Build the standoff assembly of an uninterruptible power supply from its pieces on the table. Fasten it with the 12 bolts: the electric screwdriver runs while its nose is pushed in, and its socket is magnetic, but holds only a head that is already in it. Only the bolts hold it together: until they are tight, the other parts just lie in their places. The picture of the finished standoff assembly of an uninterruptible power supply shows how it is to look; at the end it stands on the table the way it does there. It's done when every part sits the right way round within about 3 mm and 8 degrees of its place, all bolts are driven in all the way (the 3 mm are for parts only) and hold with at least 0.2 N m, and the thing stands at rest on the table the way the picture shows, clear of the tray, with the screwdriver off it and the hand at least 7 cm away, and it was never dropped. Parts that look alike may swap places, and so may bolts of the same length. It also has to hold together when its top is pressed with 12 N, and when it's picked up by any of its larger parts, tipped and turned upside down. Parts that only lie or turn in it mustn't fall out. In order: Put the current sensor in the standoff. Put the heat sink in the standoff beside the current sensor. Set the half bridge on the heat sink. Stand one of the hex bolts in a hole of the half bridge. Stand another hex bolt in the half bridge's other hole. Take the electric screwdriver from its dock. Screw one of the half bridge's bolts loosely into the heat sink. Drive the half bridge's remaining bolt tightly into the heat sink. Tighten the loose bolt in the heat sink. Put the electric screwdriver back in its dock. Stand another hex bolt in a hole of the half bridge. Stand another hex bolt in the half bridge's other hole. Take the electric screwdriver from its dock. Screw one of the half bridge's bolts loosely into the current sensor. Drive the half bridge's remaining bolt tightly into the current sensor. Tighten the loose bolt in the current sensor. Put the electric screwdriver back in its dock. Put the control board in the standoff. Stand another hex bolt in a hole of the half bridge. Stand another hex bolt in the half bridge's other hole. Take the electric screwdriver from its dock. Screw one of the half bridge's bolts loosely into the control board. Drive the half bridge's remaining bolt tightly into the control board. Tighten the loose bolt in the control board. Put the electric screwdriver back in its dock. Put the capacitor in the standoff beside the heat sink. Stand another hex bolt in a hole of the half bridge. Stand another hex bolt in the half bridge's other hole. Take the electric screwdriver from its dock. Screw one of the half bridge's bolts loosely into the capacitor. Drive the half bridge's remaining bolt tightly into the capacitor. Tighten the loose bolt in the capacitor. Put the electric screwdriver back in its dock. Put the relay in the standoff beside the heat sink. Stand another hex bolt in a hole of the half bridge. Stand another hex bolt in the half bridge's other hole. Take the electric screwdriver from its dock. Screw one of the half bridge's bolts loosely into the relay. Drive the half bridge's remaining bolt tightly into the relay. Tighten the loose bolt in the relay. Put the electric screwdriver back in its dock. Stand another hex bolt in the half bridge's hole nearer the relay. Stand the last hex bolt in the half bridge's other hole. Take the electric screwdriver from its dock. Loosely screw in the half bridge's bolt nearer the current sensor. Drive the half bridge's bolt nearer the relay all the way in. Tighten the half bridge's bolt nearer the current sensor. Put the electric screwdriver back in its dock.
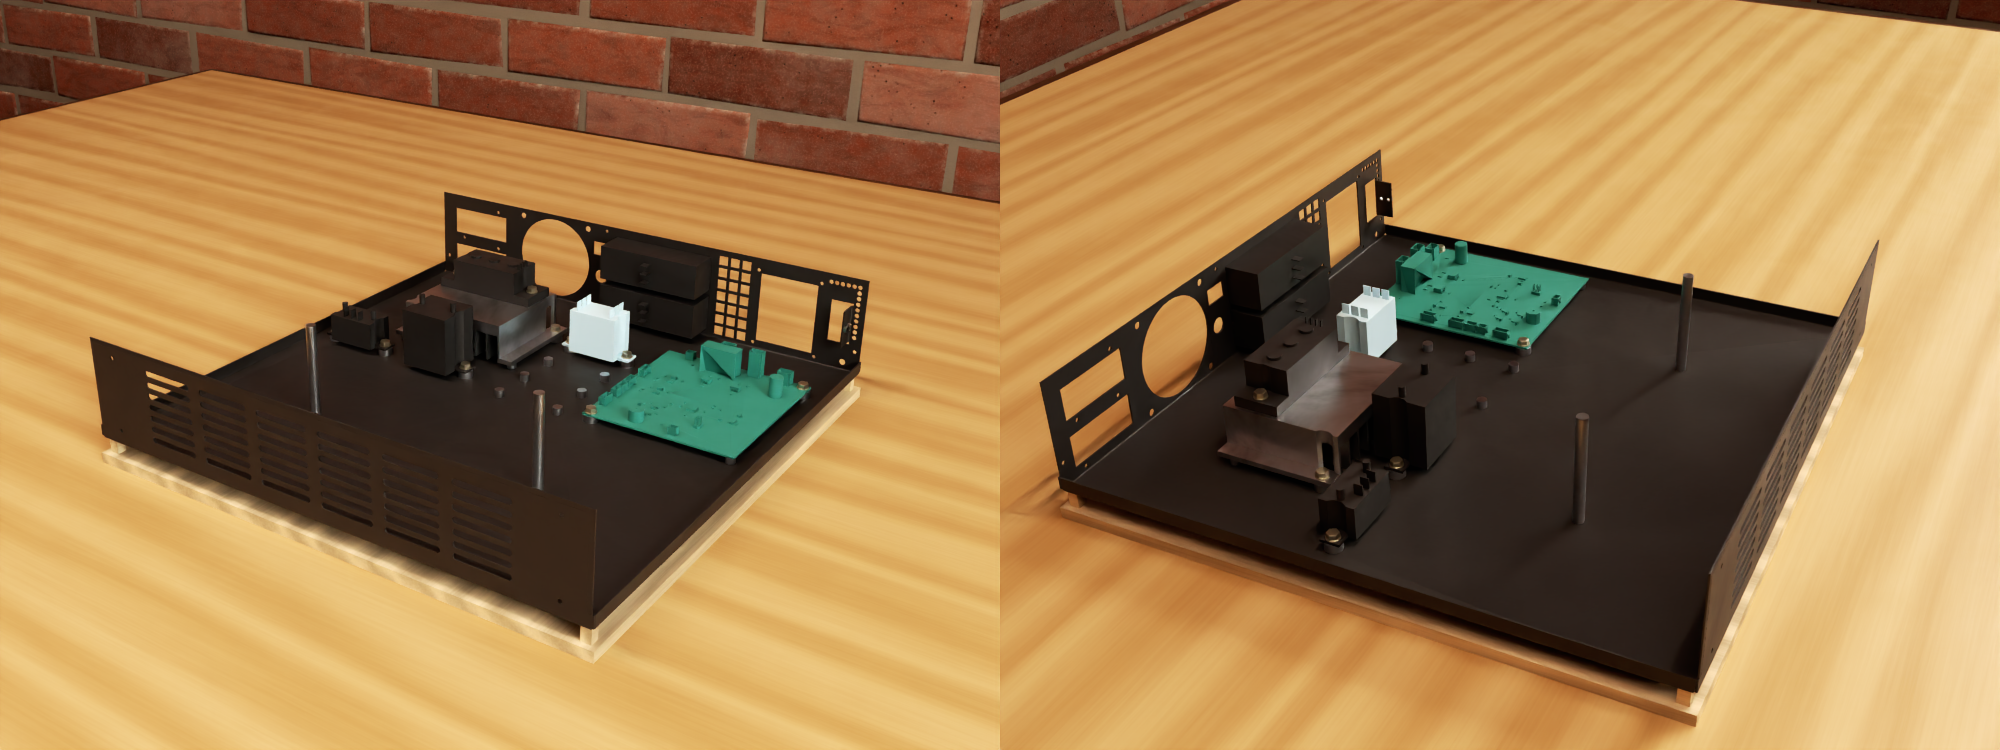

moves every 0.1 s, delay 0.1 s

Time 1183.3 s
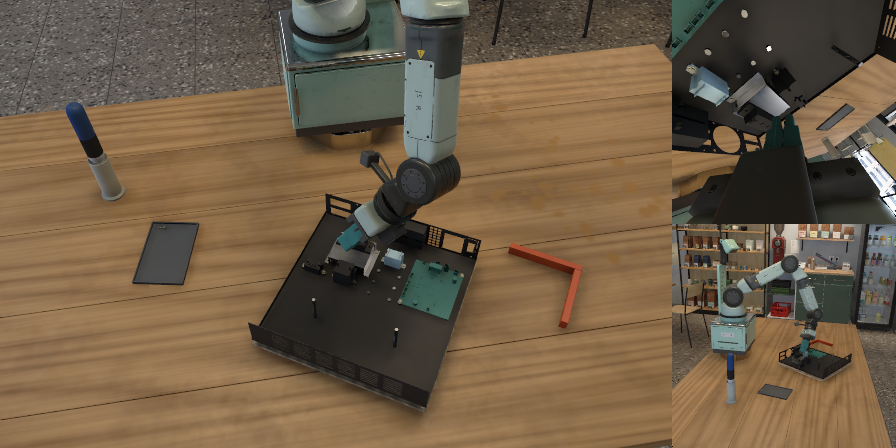C550 R504701413449585515437474427006e528581445

R537500503517478491500
R522507503512485493500
R507513503506492496500
R500510502502497498500
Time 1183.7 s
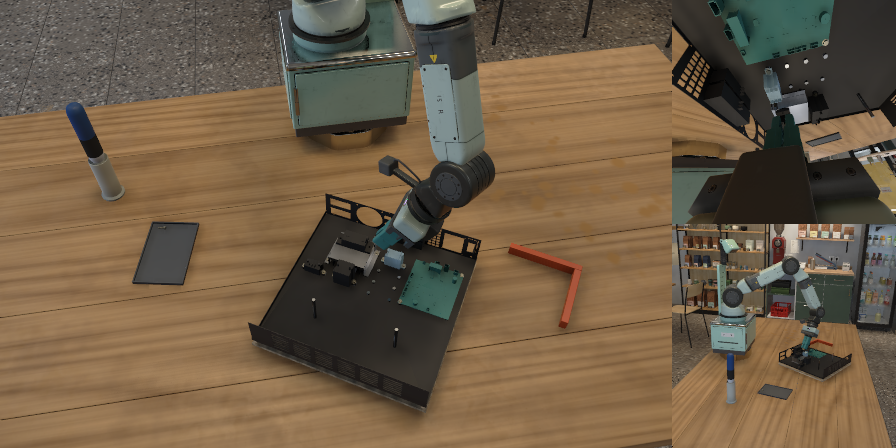C550 R517702414454587519459498409006e526582443

hold
R500501500
hold
hold
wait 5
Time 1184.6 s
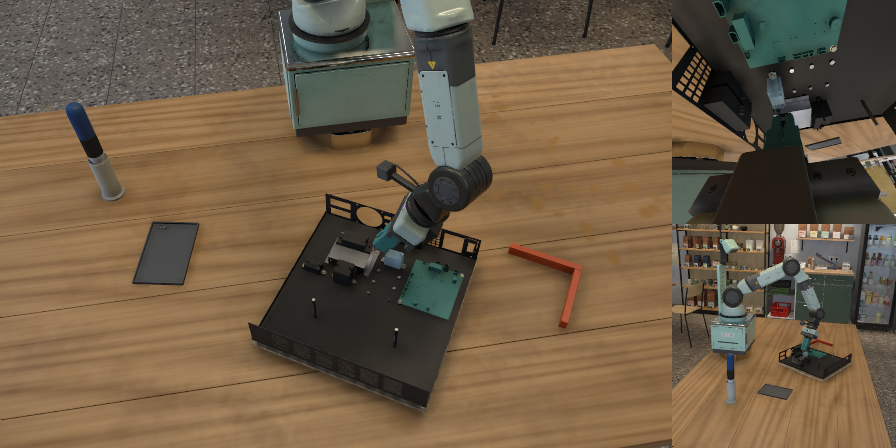C550 R517704414455587519460499408006e525583442

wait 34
R499500500
R498501501
R497503502
R496504502
R496504502
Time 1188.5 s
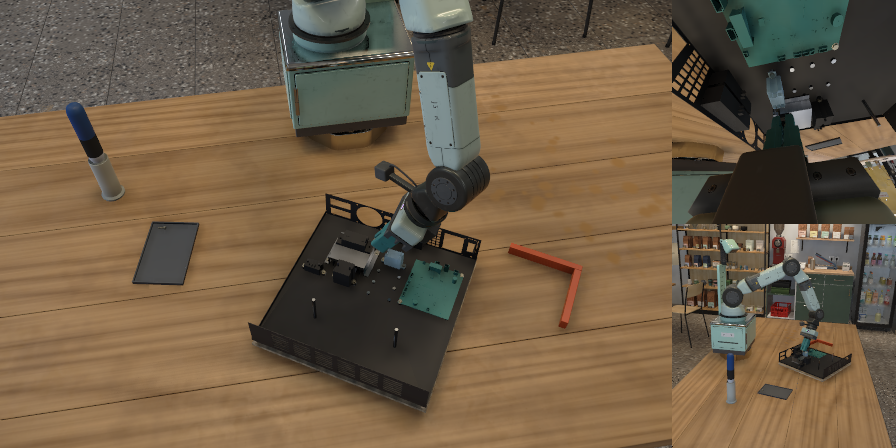C550 R516705415455587519460499408006e525584442

R496503502
R496503502
R497503501
R499503500
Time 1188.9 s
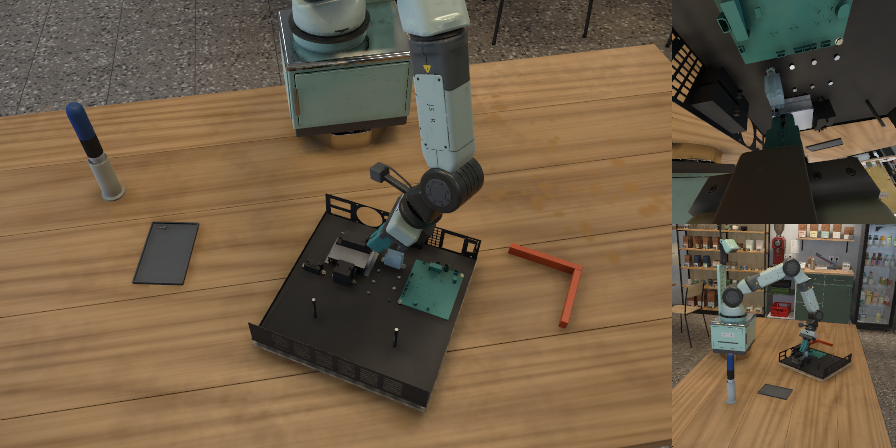C550 R514706416455587519460499408006e525584442

hold
hold
R501501500
hold
R500501501
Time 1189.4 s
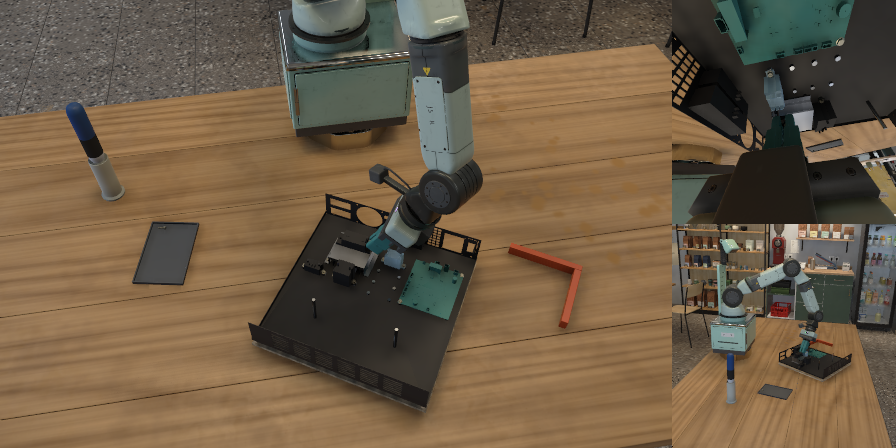C550 R514707416455587519460499408006e525585441

R499501501
hold
R499501500
R500501499
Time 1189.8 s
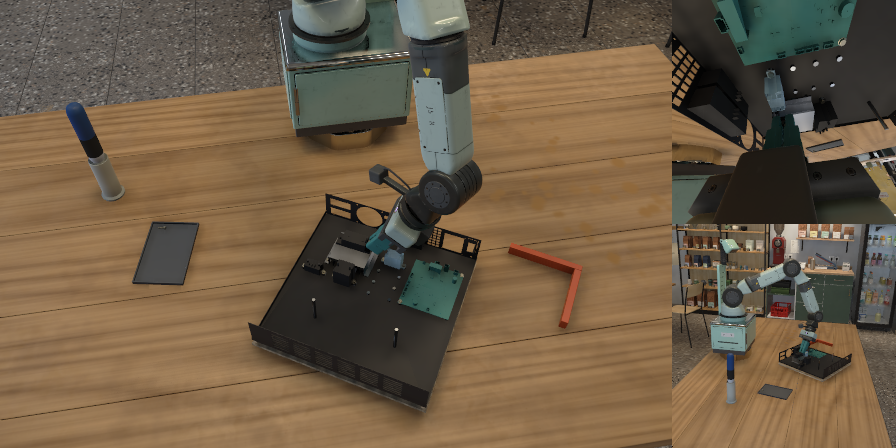C550 R514707416455587519460499408006e525585441

hold
hold
hold
R500501500
